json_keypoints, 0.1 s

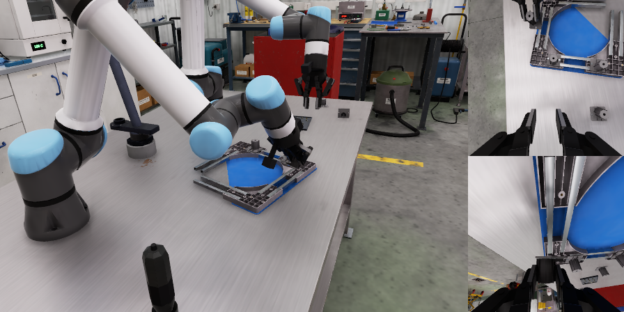R 571 -36 853, 12 58 -81, -94 32 8, 27. L 550 237 930, 5 -33 -94, -99 12 -9, 30. Camera 791 -895 1283, -39 81 -43, 91 41 -4
{"right": {"points": [555.9, -104.8, 949.9, 592.9, -43.2, 850.9, 548.2, -28.2, 854.8]}, "left": {"points": [544.6, 276.1, 1043.1, 525.3, 239.9, 927.5, 575.2, 234.0, 932.1]}}

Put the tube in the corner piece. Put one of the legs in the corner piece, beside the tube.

{"right": {"points": [545.0, -73.3, 930.1, 585.4, 9.3, 851.1, 552.8, 19.4, 852.4]}, "left": {"points": [549.1, 336.2, 1040.6, 529.8, 293.7, 927.2, 579.9, 289.3, 931.6]}}
